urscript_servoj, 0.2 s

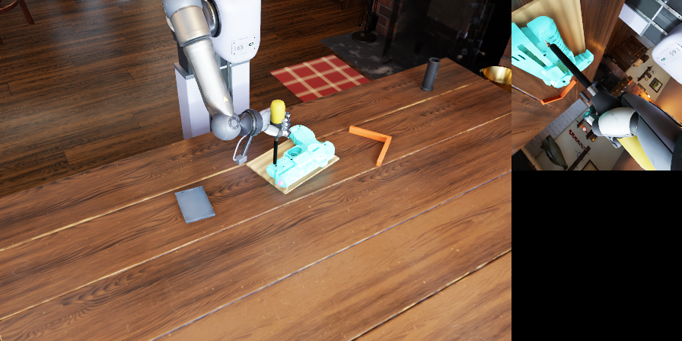R joints 131 20 0 93 -122 78 -52, 507 -71 185, 56 80 -22, -83 54 -17, 0, tips 31 50 88, 16 28 67, 5 26 65, -7 22 61. Torso joints 708. Base. Camera 1259 -653 884, -63 39 -67, 52 85 1
servoj([2.2790, 0.3557, 0.0053, 1.6314, -2.1378, 1.3537, -0.8994])
rq_move(255)
set_thumb([0.031, 0.050, 0.088])
set_index([0.016, 0.028, 0.067])
set_middle([0.005, 0.026, 0.065])
set_ring([-0.007, 0.022, 0.061])
set_torso([0.708])
set_base([0.000, 0.000, 0.0000])

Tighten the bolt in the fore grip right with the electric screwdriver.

servoj([2.2855, 0.3526, 0.0024, 1.6365, -2.1363, 1.3494, -0.8946])
set_thumb([0.029, 0.061, 0.082])
set_index([0.016, 0.037, 0.041])
set_middle([0.005, 0.036, 0.042])
set_ring([-0.009, 0.036, 0.040])
